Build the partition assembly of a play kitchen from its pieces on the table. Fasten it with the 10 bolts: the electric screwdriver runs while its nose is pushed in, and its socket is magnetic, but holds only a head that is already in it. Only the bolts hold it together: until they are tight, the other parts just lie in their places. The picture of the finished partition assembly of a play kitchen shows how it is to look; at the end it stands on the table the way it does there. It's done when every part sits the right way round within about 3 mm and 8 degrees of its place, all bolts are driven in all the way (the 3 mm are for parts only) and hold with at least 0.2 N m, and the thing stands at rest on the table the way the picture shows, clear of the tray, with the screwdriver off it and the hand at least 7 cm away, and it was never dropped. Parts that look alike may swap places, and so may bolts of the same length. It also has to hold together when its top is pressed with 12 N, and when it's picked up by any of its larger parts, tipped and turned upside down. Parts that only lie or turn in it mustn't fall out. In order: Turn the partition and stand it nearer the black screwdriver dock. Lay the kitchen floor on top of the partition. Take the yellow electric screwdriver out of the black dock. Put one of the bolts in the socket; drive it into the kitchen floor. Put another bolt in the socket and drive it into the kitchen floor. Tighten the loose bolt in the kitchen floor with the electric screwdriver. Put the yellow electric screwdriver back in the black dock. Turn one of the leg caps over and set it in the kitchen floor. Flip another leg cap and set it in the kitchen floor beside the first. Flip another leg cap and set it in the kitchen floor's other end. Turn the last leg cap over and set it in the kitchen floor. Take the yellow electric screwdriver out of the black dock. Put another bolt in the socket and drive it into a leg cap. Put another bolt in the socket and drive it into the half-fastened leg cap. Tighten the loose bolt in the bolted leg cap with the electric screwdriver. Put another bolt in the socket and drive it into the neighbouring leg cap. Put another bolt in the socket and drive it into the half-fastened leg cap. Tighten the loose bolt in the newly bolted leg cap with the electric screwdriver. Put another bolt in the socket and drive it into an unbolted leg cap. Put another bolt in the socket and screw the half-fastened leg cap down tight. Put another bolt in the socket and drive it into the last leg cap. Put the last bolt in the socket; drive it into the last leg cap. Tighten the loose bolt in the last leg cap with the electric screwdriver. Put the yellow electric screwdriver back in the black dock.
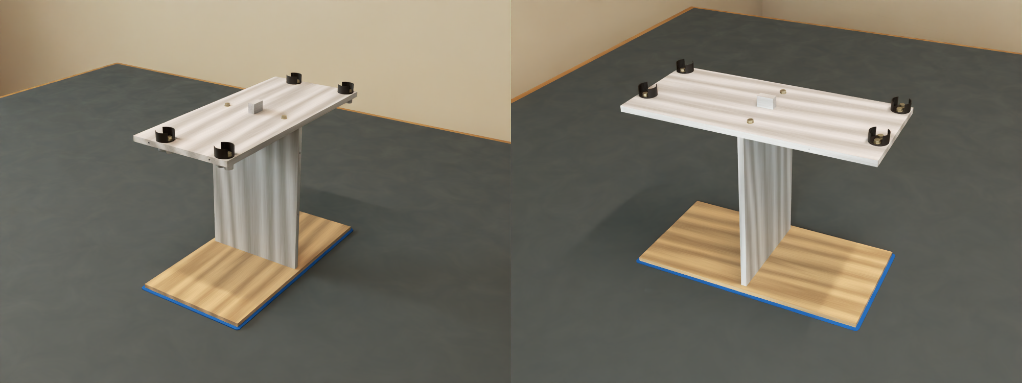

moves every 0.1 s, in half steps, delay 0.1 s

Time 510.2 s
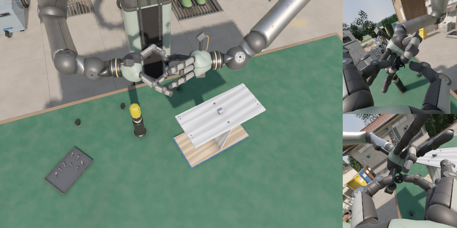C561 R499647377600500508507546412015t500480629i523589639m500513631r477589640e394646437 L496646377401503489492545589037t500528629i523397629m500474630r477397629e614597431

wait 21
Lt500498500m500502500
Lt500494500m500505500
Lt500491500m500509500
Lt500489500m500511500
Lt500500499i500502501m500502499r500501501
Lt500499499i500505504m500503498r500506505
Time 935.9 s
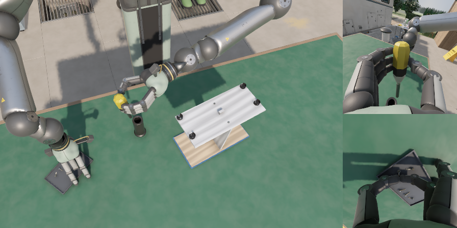C561 R416714322502600498542497409000t500491628i523579644m500507630r477585642e383615383 L467650344420514441440486579027t500524644i523479646m500480646r477480647e587626428

Rr500501500
Ri500504499m500502500r500499500
Rr500501500
Rr500502499
Ri500504499r500505497
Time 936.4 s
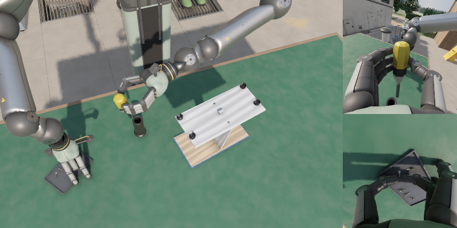C561 R416714322502600498542497409007t500487628i523581644m500511630r477587641e383615383 L467650344420514441440486579027t500524644i523479646m500480646r477480647e587626428

R504492502r500503498
R504468502i500504498r500498501
R503468499r500497502
R501480503i500508495r500506496
Rt500499501i500512492m500501501r500513491
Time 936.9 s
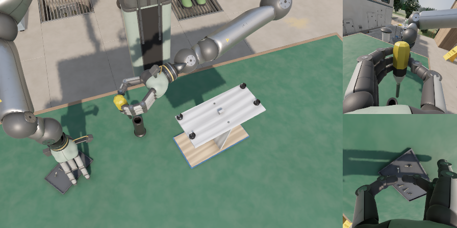C561 R416710321500600501542501409007t500487628i523586641m500511630r477587642e383613381 L467650344420514441440486578027t500524644i523479646m500480646r477480647e588626428

Ri500512492r500510493
Ri500510492
Ri500507494r500504496
Ri500504496r500504496
Rr500507494
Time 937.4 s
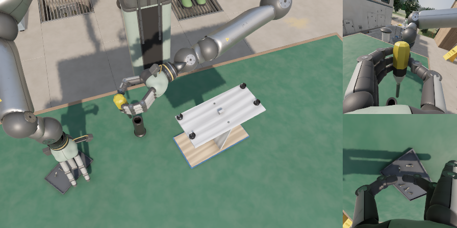C561 R416710322499600501542501409008t500486629i523598633m500512631r477596635e383613381 L467650344420514441440486578027t500524644i523479646m500480646r477480647e588626428

Rr500508493
hold
Rr500503497
Ri500506494r500502498
Rr500502498
Ri500504496r500503497
Ri500504496
hold
Ri500504496
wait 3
Ri500504496
hold
hold
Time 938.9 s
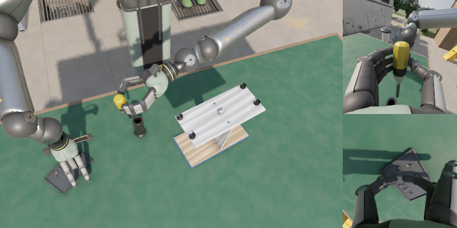C561 R416710322499600501542501409008t500486629i523598633m500512631r477600631e383613381 L467650344420514441440486578027t500524644i523479646m500480646r477480647e588626428

Ri500506494
hold
hold
Ri500504496
hold
hold
hold
hold
Ri500504496
hold
hold
hold
Ri500504496
hold
hold
hold
Ri500504496
Ri500506494
hold
hold
Ri500504496
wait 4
Ri500504496
hold
hold
hold
Ri500504496
hold
hold
hold
Ri500504496
Ri500506494
hold
hold
Ri500504496
hold
hold
R501494503
R501490503500504500500
R502486501498514499500i500504496
